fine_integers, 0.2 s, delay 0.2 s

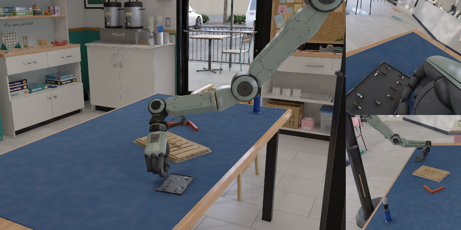R 628 -11 20, -16 12 -98, 39 92 5, 0, tips 22 43 128, 24 70 131, 8 53 89, -13 49 80. Base. Camera 757 1294 637, -12 -95 -28, -99 12 -1
62775,-1147,2017,-5816,-28986,-1230,0,2176,4310,12828,2439,6963,13060,787,5272,8944,-1325,4857,7958,0,0,0

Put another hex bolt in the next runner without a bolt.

62592,533,2007,-5372,-28660,-1454,0,2184,4337,12831,2418,6931,13051,787,5281,8888,-1323,4857,7967,-1,1,0
